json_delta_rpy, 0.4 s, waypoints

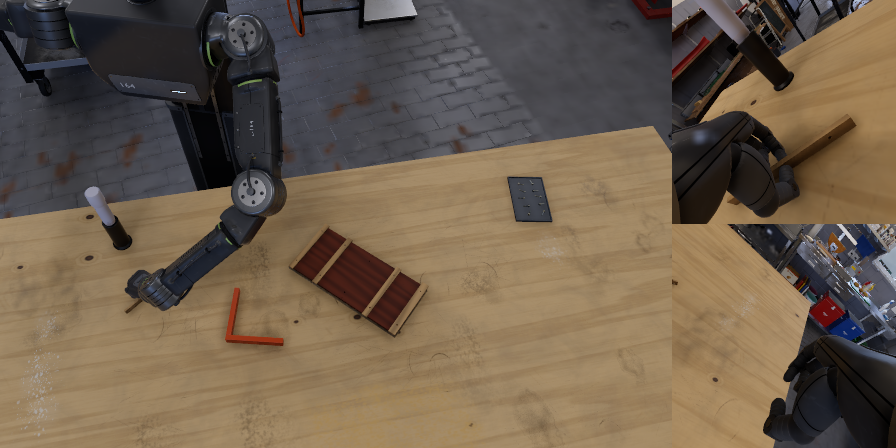R 373 -420 251, 0 0 -100, 97 26 0, 12, tips 14 22 90, 14 56 92, 5 36 62, -8 34 55, -18 33 50. L 443 1 -1, -5 -7 -100, 44 89 -8, 0, tips 15 -31 90, 16 -45 91, 5 -38 53, -8 -36 47, -18 -35 43. Base. Camera 952 530 1200, -54 -8 -84, -16 99 1

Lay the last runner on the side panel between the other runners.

{"right": {"position": {"x": -0.1, "y": 0.1, "z": 0.1}, "thumb": {"thumb_x": -0.1, "thumb_y": -0.3, "thumb_z": -0.2}, "index": {"index_x": 0.6, "index_y": 0.8, "index_z": 0.0}, "middle": {"middle_x": 0.0, "middle_y": 0.0, "middle_z": 0.1}, "ring": {"ring_x": 0.0, "ring_y": 0.0, "ring_z": 0.1}, "little": {"little_x": 0.1, "little_y": 0.0, "little_z": 0.1}}, "left": {"position": {"x": 0.8, "y": 0.2, "z": 2.3}, "rotation": {"roll": -0.1, "pitch": -0.1, "yaw": 0.0}, "thumb": {"thumb_x": 2.1, "thumb_y": -5.0, "thumb_z": -1.9}, "index": {"index_x": 0.8, "index_y": 5.2, "index_z": -3.0}, "middle": {"middle_x": 0.0, "middle_y": 0.8, "middle_z": 0.6}, "ring": {"ring_x": -0.1, "ring_y": -0.2, "ring_z": -0.2}, "little": {"little_x": 0.5, "little_y": 0.8, "little_z": 0.6}}, "base": {"forward": 0.0, "left": -0.1, "turn_left": 0.0}}
